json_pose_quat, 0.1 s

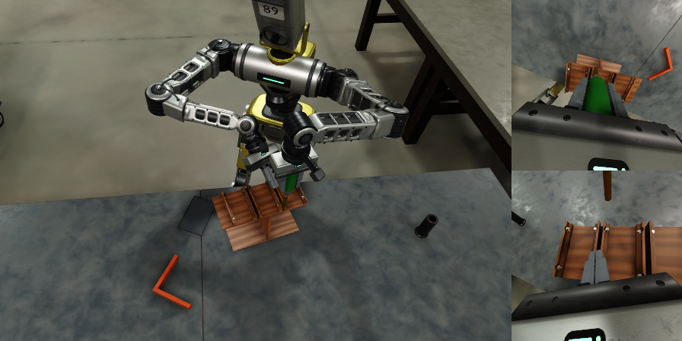R 397 112 980, 40 61 -69, 84 -54 1, 0. L 485 176 1125, 1 0 -100, 67 -75 1, 33. Base. Camera 1042 269 1880, -59 -20 -78, -36 93 3
{"right": {"position": [0.397, 0.112, 0.980], "rotation": [0.186, -0.806, -0.441, -0.348], "gripper": 0.000}, "left": {"position": [0.485, 0.176, 1.125], "rotation": [0.003, 0.934, 0.356, 0.003], "gripper": 0.033}, "base": [0.000, 0.000, 0.000]}

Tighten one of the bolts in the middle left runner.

{"right": {"position": [0.397, 0.111, 0.976], "rotation": [0.184, -0.809, -0.440, -0.343], "gripper": 0.005}, "left": {"position": [0.467, 0.160, 1.126], "rotation": [-0.005, 0.934, 0.356, 0.017], "gripper": 0.000}}
